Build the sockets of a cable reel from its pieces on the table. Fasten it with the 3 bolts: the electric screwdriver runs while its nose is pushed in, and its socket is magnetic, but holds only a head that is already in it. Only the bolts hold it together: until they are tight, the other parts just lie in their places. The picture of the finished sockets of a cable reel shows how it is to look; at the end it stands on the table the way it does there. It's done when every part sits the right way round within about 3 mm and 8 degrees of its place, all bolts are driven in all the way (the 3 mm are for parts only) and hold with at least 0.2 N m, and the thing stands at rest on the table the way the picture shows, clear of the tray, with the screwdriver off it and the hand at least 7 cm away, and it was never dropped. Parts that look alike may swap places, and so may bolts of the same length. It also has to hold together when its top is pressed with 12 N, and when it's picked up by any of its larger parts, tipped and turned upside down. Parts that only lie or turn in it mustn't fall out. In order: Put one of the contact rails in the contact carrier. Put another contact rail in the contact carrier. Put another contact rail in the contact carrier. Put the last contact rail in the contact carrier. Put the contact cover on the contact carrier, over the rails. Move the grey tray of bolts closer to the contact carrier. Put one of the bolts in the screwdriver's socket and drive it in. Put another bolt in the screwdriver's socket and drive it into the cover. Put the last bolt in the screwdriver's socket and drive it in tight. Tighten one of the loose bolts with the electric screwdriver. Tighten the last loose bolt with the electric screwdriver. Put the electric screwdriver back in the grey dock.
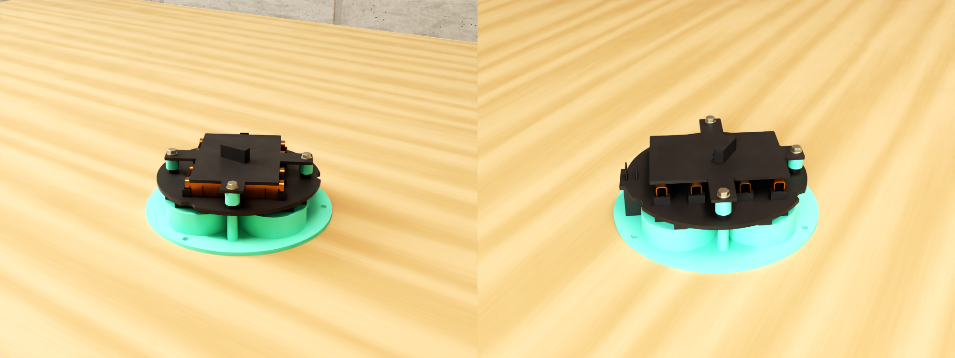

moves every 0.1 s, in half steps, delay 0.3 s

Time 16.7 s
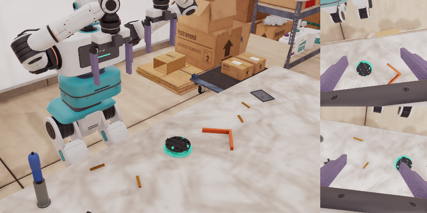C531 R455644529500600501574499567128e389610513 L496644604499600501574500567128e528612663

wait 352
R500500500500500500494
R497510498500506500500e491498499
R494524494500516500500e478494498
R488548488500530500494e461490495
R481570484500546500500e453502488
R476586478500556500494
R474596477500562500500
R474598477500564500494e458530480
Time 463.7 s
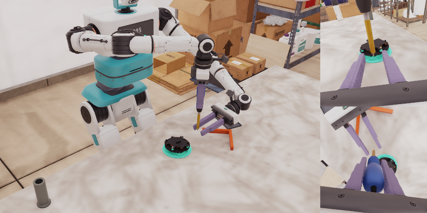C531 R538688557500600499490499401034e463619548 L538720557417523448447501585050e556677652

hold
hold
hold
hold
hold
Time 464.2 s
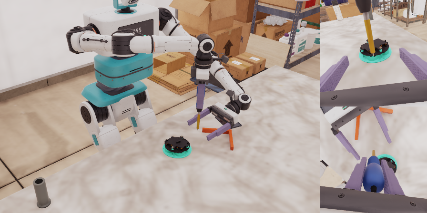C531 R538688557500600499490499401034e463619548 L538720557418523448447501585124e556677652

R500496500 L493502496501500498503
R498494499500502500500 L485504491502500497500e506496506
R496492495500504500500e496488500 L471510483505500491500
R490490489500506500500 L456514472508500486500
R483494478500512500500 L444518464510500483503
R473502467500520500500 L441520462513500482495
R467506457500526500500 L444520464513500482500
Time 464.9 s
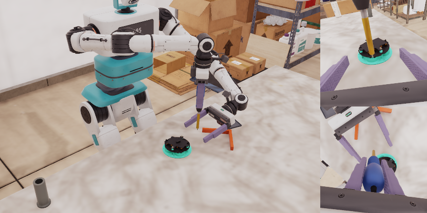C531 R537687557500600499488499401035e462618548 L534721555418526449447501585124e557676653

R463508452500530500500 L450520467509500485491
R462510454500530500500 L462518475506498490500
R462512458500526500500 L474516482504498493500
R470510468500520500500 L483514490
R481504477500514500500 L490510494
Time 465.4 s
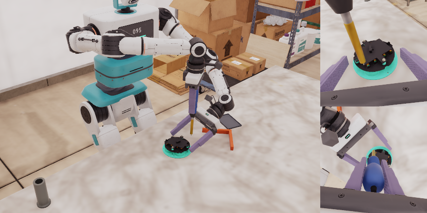C531 R529689546500600499466499406034e455617541 L518727544424545453447500585121e555675648

R488500488 L497506498
R496500495499502502500
hold
hold
hold
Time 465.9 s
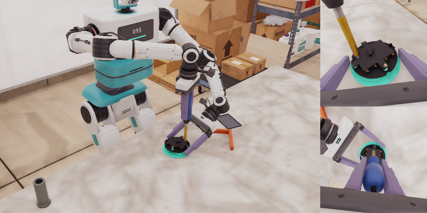C531 R522691539500600499453499412035e447618536 L514730542425547453447500585118e553675645

hold
hold
hold
hold
hold
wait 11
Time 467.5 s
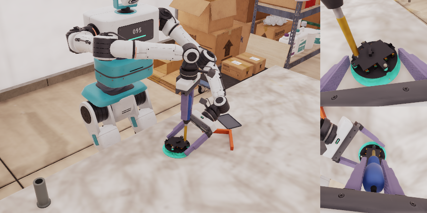C531 R523691539499600499453499412034e448618537 L514730542426547453447501585118e553675645

hold
hold
hold
hold
hold
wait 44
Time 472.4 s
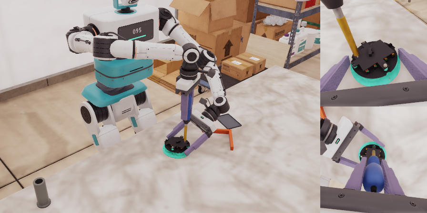C531 R523691539499600499453499412034e448618537 L514730542425547453447501585118e553675645

hold
hold
hold
hold
hold
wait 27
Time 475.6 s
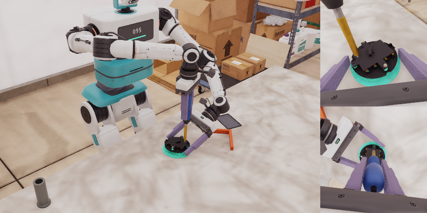C531 R523691539499600499453499412034e448618537 L514730542425547453447501585118e553675645

hold
hold
hold
hold
hold
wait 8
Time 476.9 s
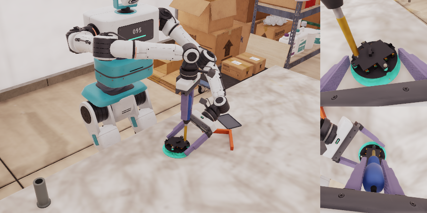C531 R523691539499600499453499412034e448618537 L514730542425547453447501585118e553675645

hold
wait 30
R502498501
R507502497
R511506493
R513508494
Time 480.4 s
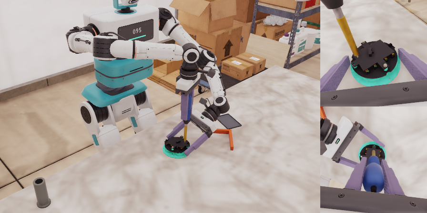C531 R523691539499600499453499412034e448618537 L514730542425547453447501585118e553675645

R510508495
R505506496
R501504498
hold
hold
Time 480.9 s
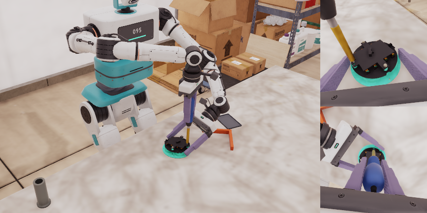C531 R525693537499600499453499412034e450619538 L514730542426547453447501585118e553675645

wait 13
R502498501
R502500501
R500502500
R498502499
hold
R499500502
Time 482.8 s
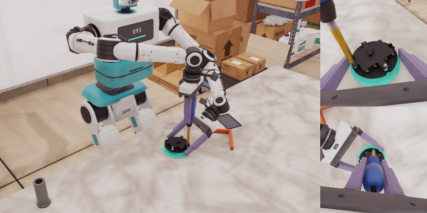C531 R526694537499600499453499412034e451620538 L514730542425547453447501585118e553675645

hold
hold
hold
hold
hold
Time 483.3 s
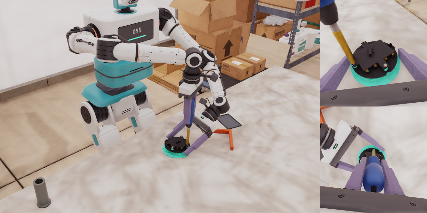C531 R525694538499600499453499412034e450620538 L514730542425547453447501585118e553675645

hold
hold
hold
hold
hold
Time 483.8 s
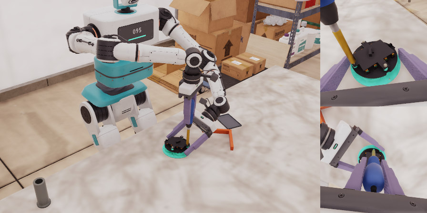C531 R525694538499600499453499412034e450620538 L514730542425547453447501585118e553675645

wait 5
R501498498
hold
R500500500
hold
R500500500
R500502500
hold
hold
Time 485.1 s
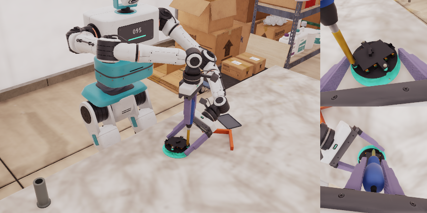C531 R525695537499600499453499412034e451620538 L514730542425547453447501585118e553675645

hold
hold
hold
hold
hold
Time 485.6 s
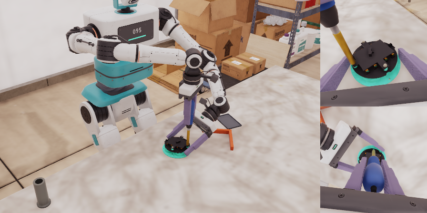C531 R525695537499600499453499412034e451621538 L514730542425547453447501585118e553675645

hold
hold
hold
hold
hold
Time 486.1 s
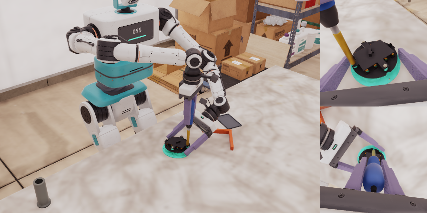C531 R525695537499600499453499412034e451621538 L514730542425547453447501585118e553675645

hold
hold
hold
hold
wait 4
L500500500500500500494
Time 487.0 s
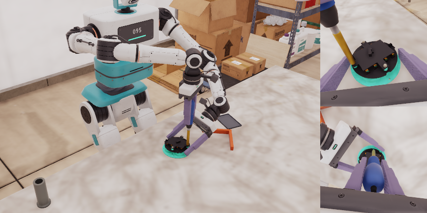C531 R525695537499600499453499412034e451621538 L514730542425547453447501585118e553675645

L499502502
hold
L500500500
L500500500500500500494
hold
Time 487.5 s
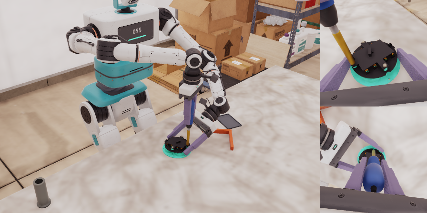C531 R525695537499600499453499412034e451621538 L514730542425547453447501585112e553675645

L500500500500500500494
hold
L500500500500500500494
L500502500
L500504500
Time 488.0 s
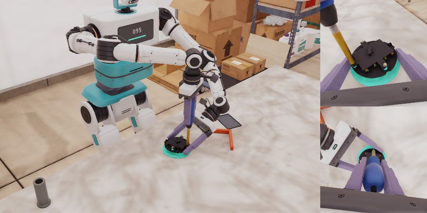C531 R525695537499600499453499412034e451621538 L514730542425547453447501585107e553675645

L498508499
L498510499
R500500500
hold
hold
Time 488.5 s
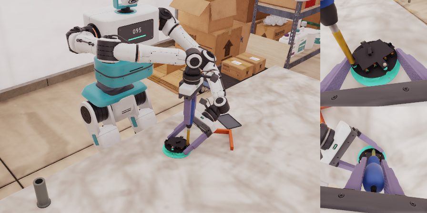C531 R525695537499600499453499412034e451621538 L514730542425546453447501585107e553676645

hold
hold
hold
hold
hold
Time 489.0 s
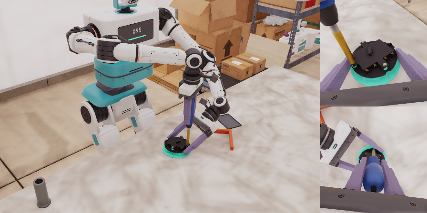C531 R525695538499600499453499412034e451621538 L514730542425546453447501585107e553676645

R500502500
R501506498
R499508497
R499510497
R499510497
R501510498
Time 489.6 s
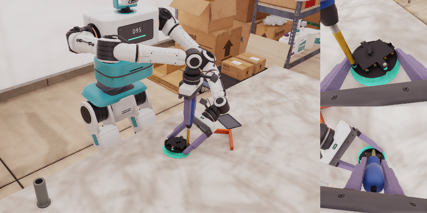C531 R525695537499600499453499412034e451621538 L514730542425546453447501585107e553676645

hold
R500510500
R500508500501500498500
hold
hold
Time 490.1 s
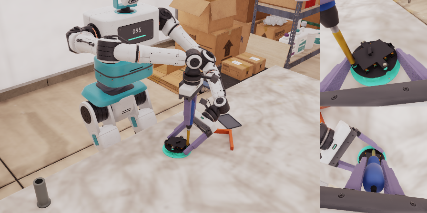C531 R525696537499600499453499412034e451621538 L514730542425546453447501585107e553676645

hold
R500510500
hold
hold
R501510498
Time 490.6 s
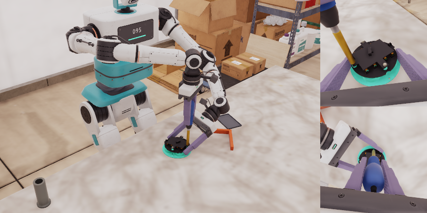C531 R525696537499600499453499412034e451621537 L514730542425546453447501585107e553676645

hold
R502510501
R502510501
R500512500
hold
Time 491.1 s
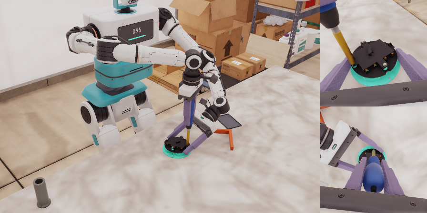C531 R525696537499600499453499412034e450621537 L514730542425546453447501585107e553676645

hold
hold
R502512501
hold
hold
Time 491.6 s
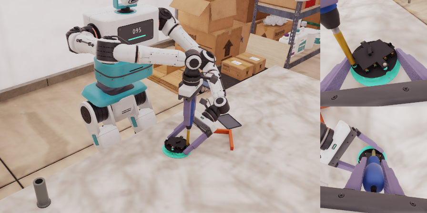C531 R525696537500600499453499412034e450621537 L514730542425546453447501585107e553676645

hold
hold
hold
hold
R501510498
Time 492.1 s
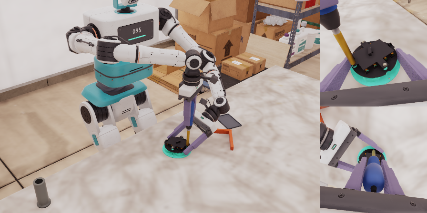C531 R525697538499600499453499412034e451621538 L514730542425546453447501585107e553676645

hold
hold
hold
hold
hold
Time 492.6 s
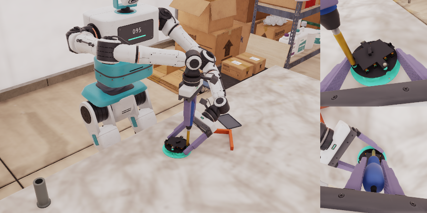C531 R525697537499600499453499412034e451621537 L514730542425546453447501585107e553676645

hold
hold
R500504500
R502498501
R502498501
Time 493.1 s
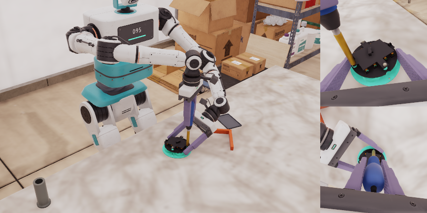C531 R525697537499600499453499412034e451622537 L514730542425546453447501585107e553676645

R503498499
hold
hold
hold
hold
